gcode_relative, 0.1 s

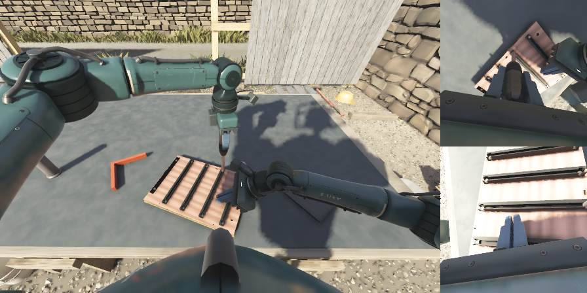R 383 0 33, 11 71 -70, 99 -15 0, 3. L 503 -12 168, 0 0 -100, -98 -19 0, 30. Base. Head 0 43. Camera 111 0 512, 73 0 -68, 0 -100 0

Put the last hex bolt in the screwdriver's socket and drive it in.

T1 G91 G1 X0.0 Y0.0 Z0.0 A0.0 B0.0 C0.0 S6.3
T2 G91 G1 X0.0 Y0.0 Z0.0 A0.0 B0.0 C0.0 S0.0
